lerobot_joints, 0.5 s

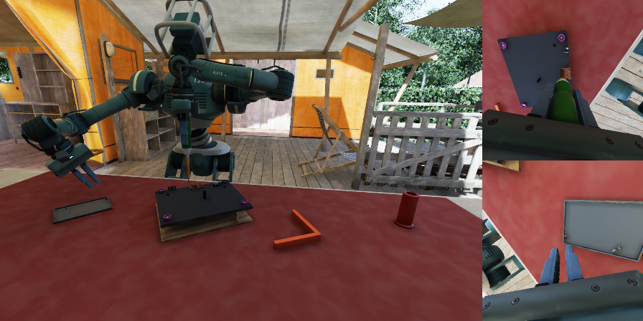R joints 54 41 -53 83 89 -104 -23, 452 -214 76, -33 32 -89, 78 -43 -45, 12. L joints 95 33 -83 108 97 -98 -3, 410 98 224, 0 1 -100, -98 -18 0, 34. Torso joints 347. Base. Camera 1069 346 370, -95 -11 -30, -12 99 2
{"right_j1.pos": 54.4, "right_j2.pos": 40.9, "right_j3.pos": -52.5, "right_j4.pos": 82.9, "right_j5.pos": 89.4, "right_j6.pos": -104.0, "right_j7.pos": -23.1, "right_grip.pos": 11, "left_j1.pos": 95.3, "left_j2.pos": 32.6, "left_j3.pos": -83.2, "left_j4.pos": 107.9, "left_j5.pos": 97.3, "left_j6.pos": -98.0, "left_j7.pos": -3.2, "left_grip.pos": 31, "t1.pos": 346.7, "forward.pos": 0.0, "left.pos": 0.0, "turn_left.pos": 0.0}

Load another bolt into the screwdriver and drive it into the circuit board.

{"right_j1.pos": 61.4, "right_j2.pos": 39.8, "right_j3.pos": -62.2, "right_j4.pos": 78.2, "right_j5.pos": 87.4, "right_j6.pos": -105.0, "right_j7.pos": -69.3, "right_grip.pos": 11, "left_j1.pos": 94.8, "left_j2.pos": 32.7, "left_j3.pos": -83.5, "left_j4.pos": 108.3, "left_j5.pos": 96.9, "left_j6.pos": -97.6, "left_j7.pos": -3.3, "left_grip.pos": 0, "t1.pos": 345.4, "forward.pos": -0.1, "left.pos": 0.1, "turn_left.pos": 0.0}
